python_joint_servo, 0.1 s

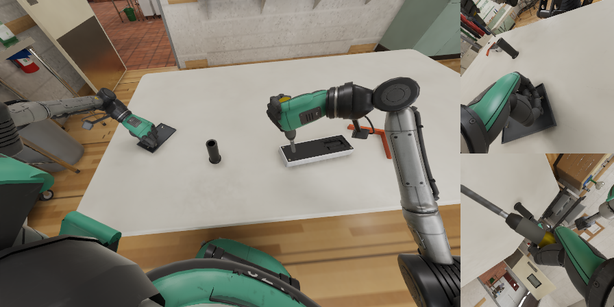R joints 40 19 -27 113 77 -75 -132, 493 51 230, 67 70 -26, -73 57 -38, 0, tips 36 63 103, 20 36 70, 6 36 69, -9 32 63, -22 32 59. L joints 87 74 -110 57 -39 83 54, 401 507 2, -1 -5 -100, 9 99 -5, 0, tips 18 -40 106, 19 -53 108, 7 -43 71, -10 -41 63, -21 -40 57. Torso joints 217. Base. Head 20 46. Camera 141 28 496, 53 24 -81, 34 -94 -5
right.servo_j([0.699, 0.328, -0.466, 1.971, 1.337, -1.317, -2.309])
right.gripper.move(0.000)
right.move_thumb(0.036, 0.063, 0.103)
right.move_index(0.020, 0.036, 0.070)
right.move_middle(0.006, 0.036, 0.069)
right.move_ring(-0.009, 0.032, 0.063)
right.move_little(-0.022, 0.032, 0.059)
left.servo_j([1.513, 1.285, -1.915, 0.998, -0.676, 1.443, 0.942])
left.gripper.move(0.000)
left.move_thumb(0.018, -0.040, 0.106)
left.move_index(0.019, -0.053, 0.108)
left.move_middle(0.007, -0.043, 0.071)
left.move_ring(-0.010, -0.041, 0.063)
left.move_little(-0.021, -0.040, 0.057)
torso.move(0.217)
base.move(0.000, 0.000, 0.000)
head.move(0.347, 0.803)

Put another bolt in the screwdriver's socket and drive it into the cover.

right.servo_j([0.704, 0.328, -0.467, 1.971, 1.336, -1.322, -2.302])
right.move_thumb(0.034, 0.066, 0.102)
right.move_index(0.021, 0.044, 0.055)
right.move_middle(0.006, 0.045, 0.058)
right.move_ring(-0.011, 0.044, 0.054)
right.move_little(-0.022, 0.039, 0.048)
left.servo_j([1.506, 1.284, -1.915, 0.997, -0.673, 1.439, 0.938])
left.move_thumb(0.018, -0.041, 0.105)
left.move_index(0.019, -0.051, 0.107)
left.move_middle(0.006, -0.043, 0.071)
left.move_little(-0.022, -0.040, 0.056)
